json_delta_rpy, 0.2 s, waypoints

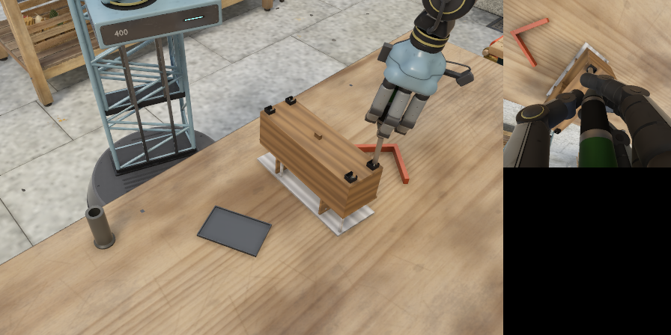R 807 347 1043, -10 -15 -98, 75 -66 3, 23, tips 0 -16 176, 30 -1 174, 0 30 178, -30 -4 176. Base. Camera 1377 -184 1638, -65 28 -71, 39 92 0

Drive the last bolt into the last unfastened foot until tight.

{"arm": {"position": {"x": -0.7, "y": 0.7, "z": -0.1}, "grip": 0.05, "thumb": {"thumb_x": 0.0, "thumb_y": 13.2, "thumb_z": -5.2}, "index": {"index_x": 0.0, "index_y": 0.5, "index_z": -0.2}, "middle": {"middle_x": 0.0, "middle_y": -20.9, "middle_z": -7.0}, "ring": {"ring_x": 0.0, "ring_y": 0.3, "ring_z": 0.0}}, "base": {"forward": 0.0, "left": 0.1, "turn_left": 0.0}}
